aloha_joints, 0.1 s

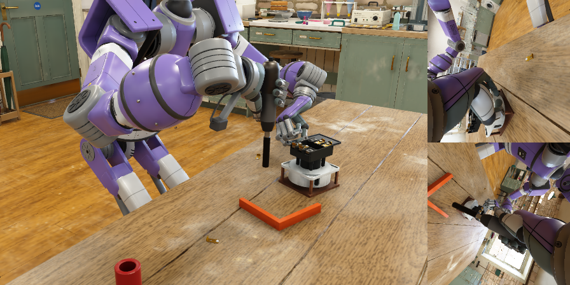R joints 82 52 -22 83 125 -87 -142, 563 -222 1035, 66 66 -35, -73 67 -11, 0, tips 64 97 79, 21 34 79, 6 30 68, -11 29 66. L joints 57 47 -33 119 85 -67 -86, 441 84 822, 48 -29 -83, 48 88 -3, 1, tips 17 -35 106, 18 -59 108, 7 -44 74, -10 -40 65. Torso joints 352. Base. Camera 883 -948 1254, -53 77 -36, 82 57 0
[0.987, 0.815, -0.578, 2.080, 1.488, -1.175, -1.502, 0.01, 0.017, -0.035, 0.106, 0.018, -0.059, 0.108, 0.007, -0.044, 0.074, -0.010, -0.040, 0.065, 1.432, 0.914, -0.392, 1.450, 2.184, -1.524, -2.478, 0.00, 0.064, 0.097, 0.079, 0.021, 0.034, 0.079, 0.006, 0.030, 0.068, -0.011, 0.029, 0.066, 0.352, 0.000, 0.000, 0.000]

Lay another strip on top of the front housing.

[0.969, 0.830, -0.585, 2.140, 1.394, -1.168, -1.270, 0.02, 0.018, -0.035, 0.106, 0.018, -0.059, 0.107, 0.007, -0.044, 0.074, -0.010, -0.040, 0.066, 1.434, 0.915, -0.394, 1.452, 2.182, -1.524, -2.474, 0.00, 0.064, 0.096, 0.080, 0.021, 0.034, 0.076, 0.006, 0.032, 0.065, -0.011, 0.031, 0.062, 0.352, 0.000, 0.000, 0.000]
